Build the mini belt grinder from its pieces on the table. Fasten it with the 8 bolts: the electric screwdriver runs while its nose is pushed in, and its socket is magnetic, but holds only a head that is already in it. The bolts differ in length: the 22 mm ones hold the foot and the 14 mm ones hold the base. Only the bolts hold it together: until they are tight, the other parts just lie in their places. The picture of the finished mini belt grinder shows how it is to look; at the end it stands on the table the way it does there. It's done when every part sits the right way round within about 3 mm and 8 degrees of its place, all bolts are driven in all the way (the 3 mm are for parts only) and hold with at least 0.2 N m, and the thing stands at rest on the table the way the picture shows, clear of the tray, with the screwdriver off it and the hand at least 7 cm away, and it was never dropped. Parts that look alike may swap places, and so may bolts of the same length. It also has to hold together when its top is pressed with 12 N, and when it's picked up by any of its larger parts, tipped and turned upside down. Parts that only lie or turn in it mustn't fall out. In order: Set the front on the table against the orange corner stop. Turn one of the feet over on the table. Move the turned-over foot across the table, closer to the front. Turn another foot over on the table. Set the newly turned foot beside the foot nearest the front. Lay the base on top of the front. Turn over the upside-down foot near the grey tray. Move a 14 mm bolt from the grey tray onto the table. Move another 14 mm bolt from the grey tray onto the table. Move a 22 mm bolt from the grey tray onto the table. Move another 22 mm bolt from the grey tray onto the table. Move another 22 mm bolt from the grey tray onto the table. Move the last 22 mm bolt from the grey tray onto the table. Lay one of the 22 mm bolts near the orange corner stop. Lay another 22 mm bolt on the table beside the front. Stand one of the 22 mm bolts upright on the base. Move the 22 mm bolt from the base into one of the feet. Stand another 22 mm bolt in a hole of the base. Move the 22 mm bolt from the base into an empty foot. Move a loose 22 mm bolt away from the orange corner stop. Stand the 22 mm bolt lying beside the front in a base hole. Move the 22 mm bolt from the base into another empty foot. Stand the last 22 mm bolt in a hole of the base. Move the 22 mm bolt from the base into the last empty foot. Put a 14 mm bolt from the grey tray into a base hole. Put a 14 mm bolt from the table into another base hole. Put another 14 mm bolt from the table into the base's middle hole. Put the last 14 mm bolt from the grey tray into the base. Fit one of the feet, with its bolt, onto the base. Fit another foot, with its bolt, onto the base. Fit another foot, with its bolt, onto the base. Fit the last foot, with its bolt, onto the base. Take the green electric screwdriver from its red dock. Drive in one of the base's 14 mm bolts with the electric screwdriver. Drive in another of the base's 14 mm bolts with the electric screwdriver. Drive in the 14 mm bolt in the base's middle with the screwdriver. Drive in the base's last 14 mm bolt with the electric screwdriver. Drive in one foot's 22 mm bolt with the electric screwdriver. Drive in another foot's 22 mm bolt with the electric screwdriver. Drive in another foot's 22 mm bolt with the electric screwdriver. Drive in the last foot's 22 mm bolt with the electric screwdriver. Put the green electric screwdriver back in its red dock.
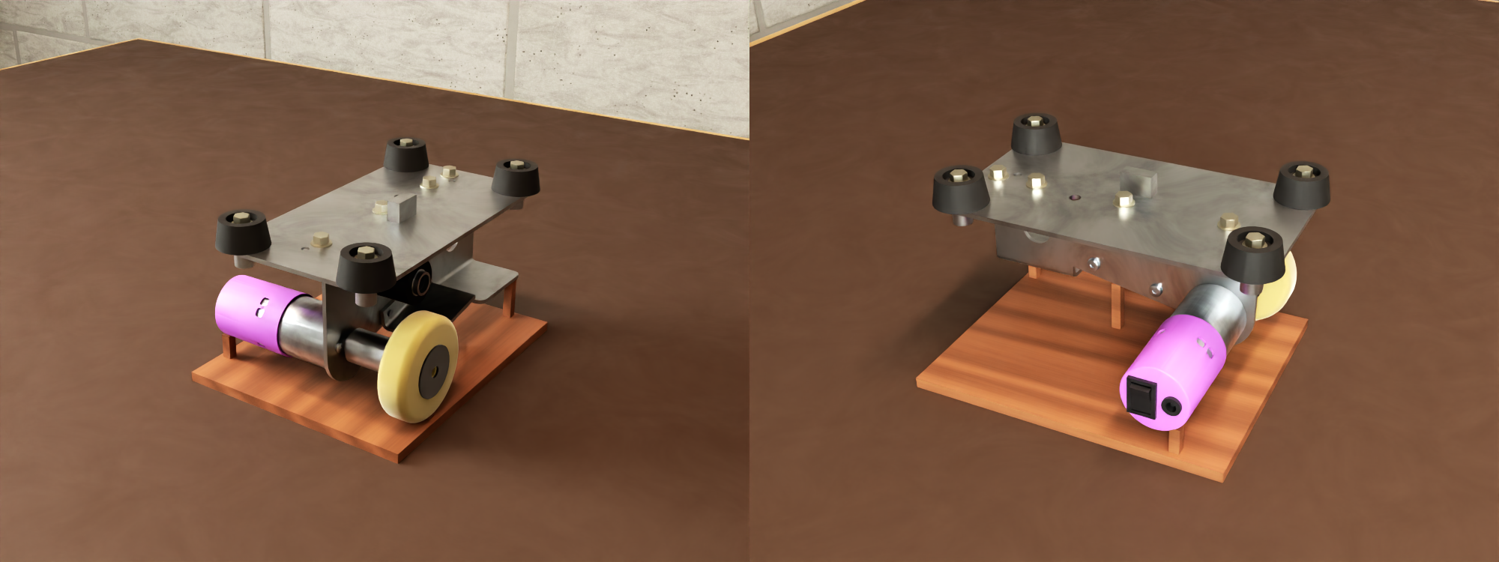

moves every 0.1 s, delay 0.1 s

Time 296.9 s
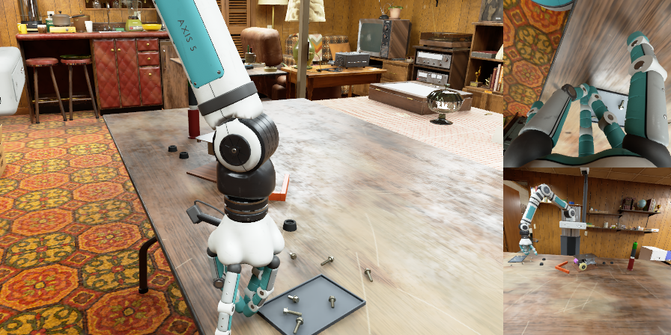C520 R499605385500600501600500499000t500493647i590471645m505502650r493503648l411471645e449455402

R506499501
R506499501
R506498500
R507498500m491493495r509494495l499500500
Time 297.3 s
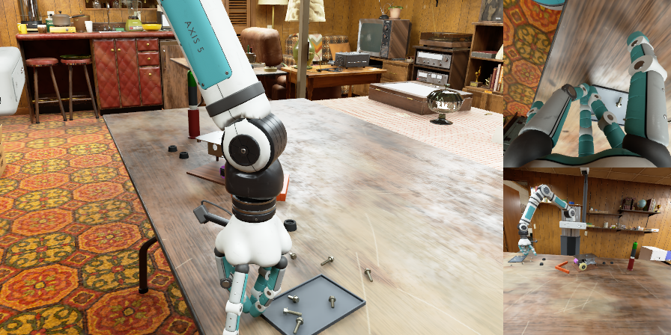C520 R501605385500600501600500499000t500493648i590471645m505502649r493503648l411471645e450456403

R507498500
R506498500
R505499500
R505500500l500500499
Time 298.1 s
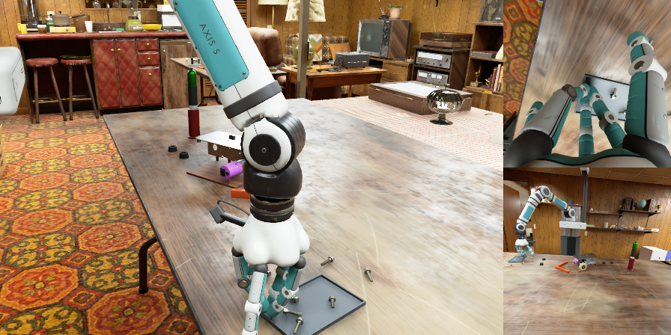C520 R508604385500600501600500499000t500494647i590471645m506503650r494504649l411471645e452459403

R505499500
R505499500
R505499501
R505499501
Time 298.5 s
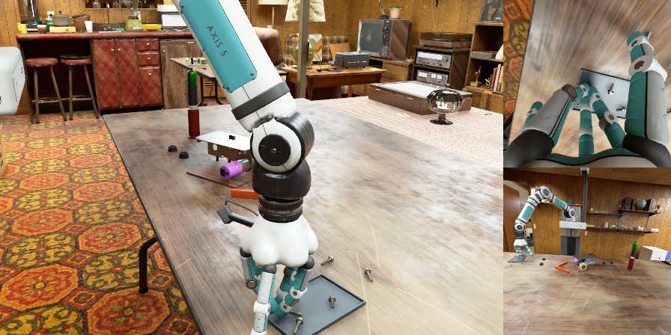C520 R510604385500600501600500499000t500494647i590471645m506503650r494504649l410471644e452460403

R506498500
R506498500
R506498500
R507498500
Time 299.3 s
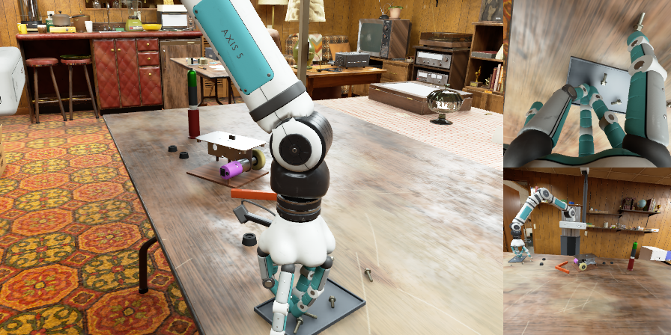C520 R517604385500600501600500499000t500494647i590471645m506503650r494504649l410471644e454463404

R505499500
R503499500t500510494
hold
hold
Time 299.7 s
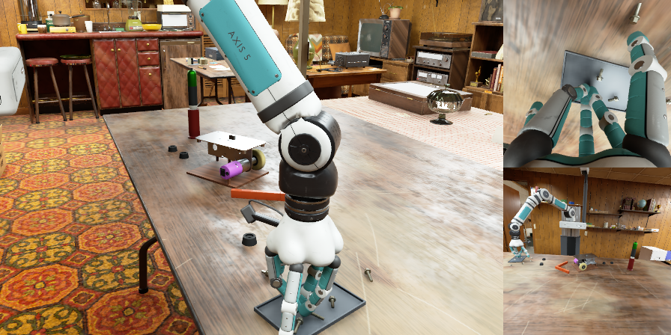C520 R519604385500600501600500499000t500494647i590471645m505503650r494504649l410471644e455465404

Rr508493494
hold
Rt500511494l500500501
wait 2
Rt500510494l501500500
Rm492492495r508494495l500500499
Ri501500499
Rm491492494r508493494
Ri500500499
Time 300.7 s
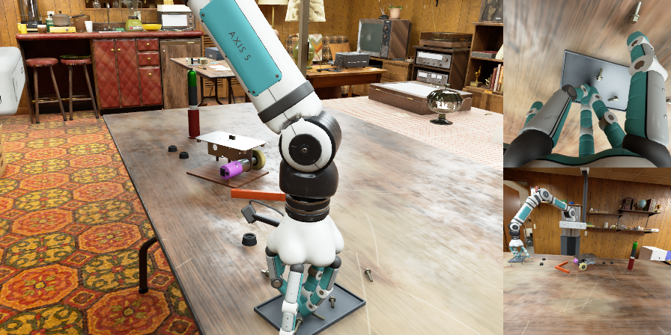C520 R519604385500600501600500499000t500494647i590471645m505504650r494504649l410471644e455465404

hold
hold
hold
Ri500500501l500500501
hold
hold
Rl501500500
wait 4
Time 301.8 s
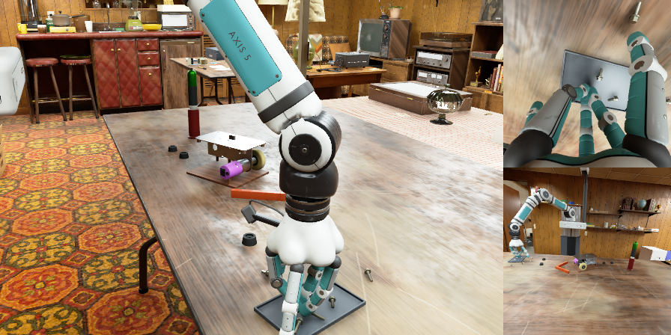C520 R519604385500600501600500499000t500494647i590471645m505503650r494504648l410471645e455465404

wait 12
R498498501t500510494i501500499m492492495r507494495l499500500
R498493501t500504496i508497495m496497497r504499496l492497496
R498489499499502500500t500495498i516495490m502506499r499506498l484495491
R500488494499509500500t500490500i517494489m505511499r496510499l487496492
R504489490500517500500t500491500i513496491m505510497l488496491
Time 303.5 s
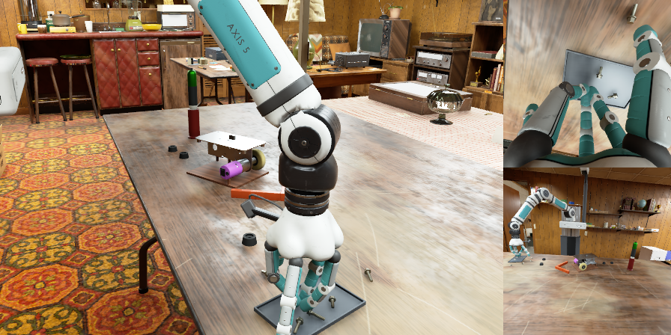C520 R519602385500600500600500497000t500491646i600467639m505504650r494506647l399467639e454463405

R508491485500525500500i510497492m506511500r497506500l492497493
R510493483500529500500m503504499l492497493
R509494484500528500500
R506494486500523499500
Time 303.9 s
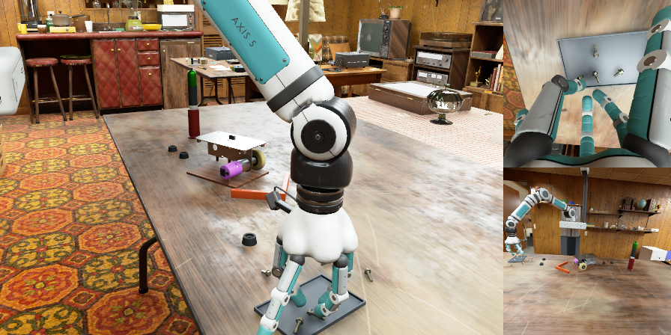C520 R523598379500600500592500460018t500483646i612464630m510514648r490514646l389464631e454464402

R504495490500516499500
R503496494500511500500
hold
hold
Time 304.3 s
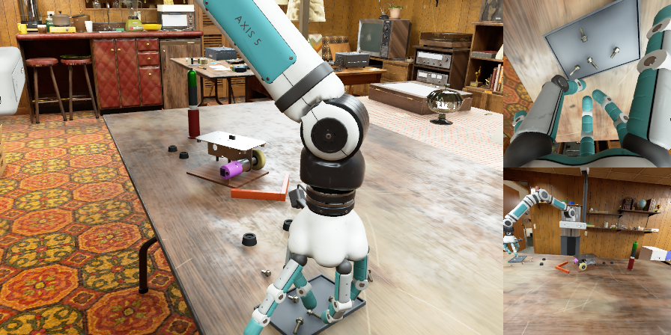C520 R525597375500600500581500441018t500483646i613464629m510513647r490514646l388463630e454466400

hold
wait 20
R499500502
R498503508499498500500
R496506515499496500500
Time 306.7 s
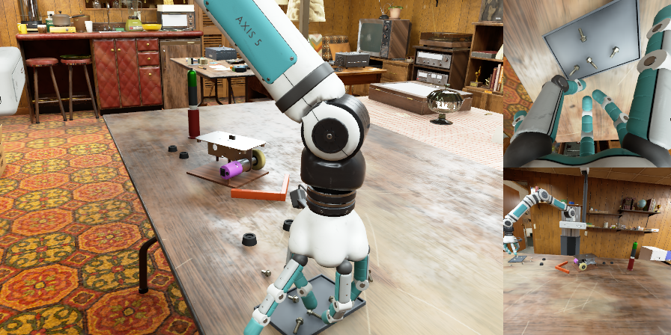C520 R525597375500600500581500441018t500483646i613464629m510513647r490514646l388463630e454466400

R495509523500493499500
R494511524500493500500
R495513517500495500500
R496512509500497500500
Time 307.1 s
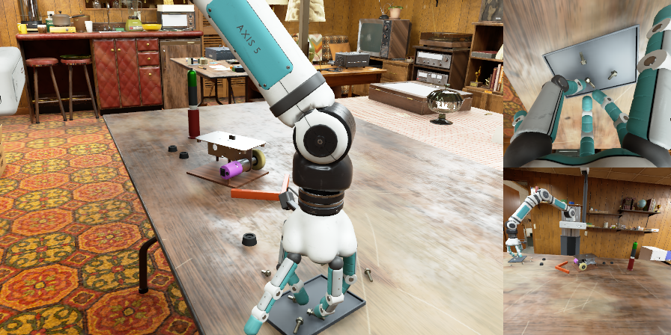C520 R523601383500600500585500448018t500483646i613464629m510513647r490514646l388463629e455466404

R498509502
R499505500
hold
hold
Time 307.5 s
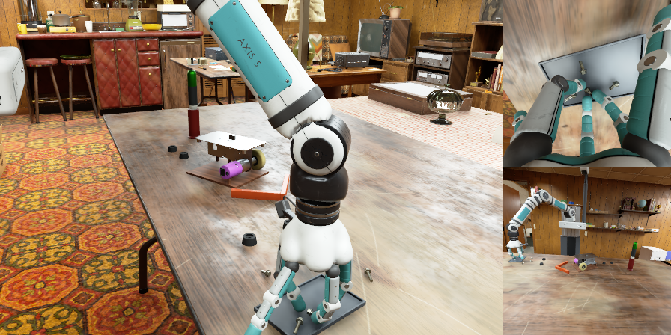C520 R523606385500600500587500450018t500483646i613464629m510513647r490514646l388463629e456468405

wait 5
R499500500
Rm499499500
Rt500503500m497497500r502497500
Rt500504500m497496500r503496500
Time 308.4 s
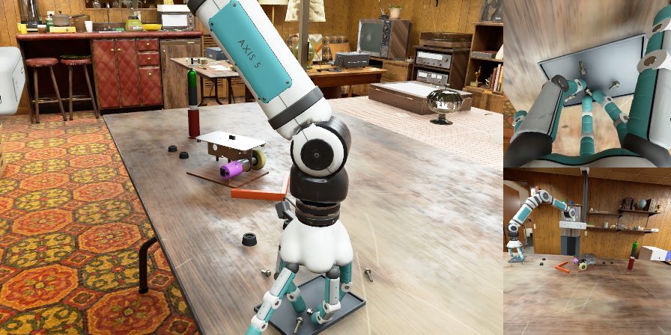C520 R523606385500600500587500450017t500483646i613464629m510513647r490514646l388463629e456469405

Rt500504500m496496500
Rt500504500m496495499r503496500
Rt500501500m499499499r501499499
Rt500503498i499500501m498497498r502497498l501501501
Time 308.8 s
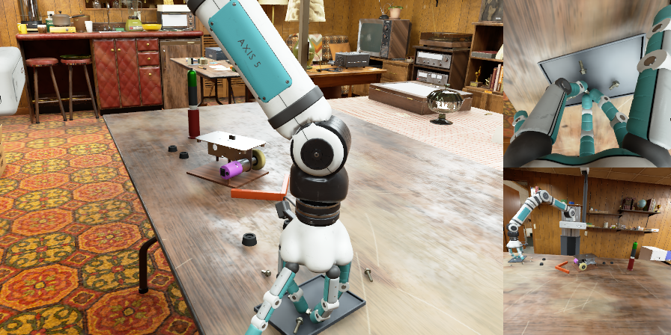C520 R523606385500600500587500450009t500487647i613464629m507509647r492511647l388463629e456468405

Rt500505497i496501504m497497497r503496497l506502505
Rt500505497i493502506
Ri493502506m496497498r503497498l506502505
R499500500t500504498i494502505l506502505
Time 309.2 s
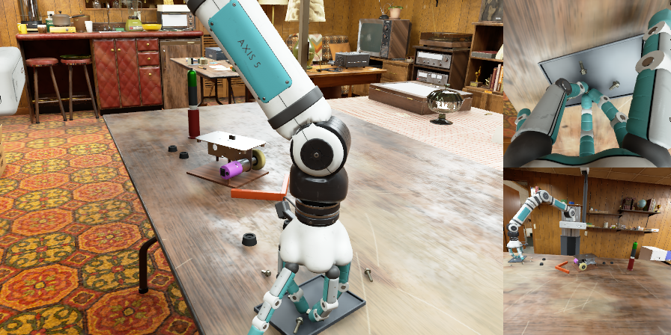C520 R523606385500600500587500450006t500489646i608465634m506508646r493509646l393465634e456468405

Ri494502505m497498499l506502505
Rl506502504
Ri498501502r503498499l506502504
hold
